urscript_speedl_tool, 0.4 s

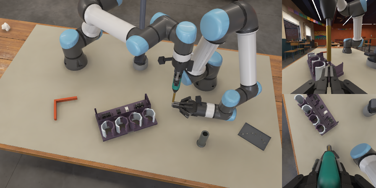R 170 906 744, 0 100 1, 27 -1 96, 36. L 190 1118 741, -98 -1 19, 19 1 98, 3. Camera 2011, 0 81 59, 100 0 0

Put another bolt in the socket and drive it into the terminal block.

speedl(in_tool([0.000, 0.001, -0.009, 0.00, 0.00, 0.00]), a=5) # right
rq_move(176) # right
speedl(in_tool([0.000, 0.000, 0.000, 0.00, 0.00, 0.00]), a=5) # left
rq_move(242) # left
